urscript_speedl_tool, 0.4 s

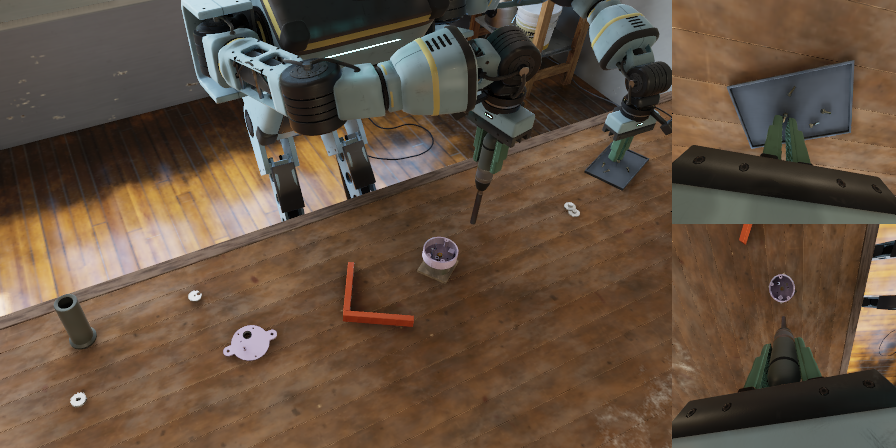R 275 708 850, 1 100 0, -59 0 81, 31. L 683 948 1160, 0 100 0, -92 0 -40, 7. Base. Camera 1727, 1 72 70, 100 -1 0

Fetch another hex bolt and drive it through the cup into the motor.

speedl(in_tool([0.000, 0.000, 0.000, 0.00, 0.00, 0.00]), a=5) # right
rq_move(255) # right
speedl(in_tool([0.000, 0.000, 0.003, 0.00, -0.01, 0.01]), a=5) # left
rq_move(245) # left
set_base([0.000, 0.000, 0.000])
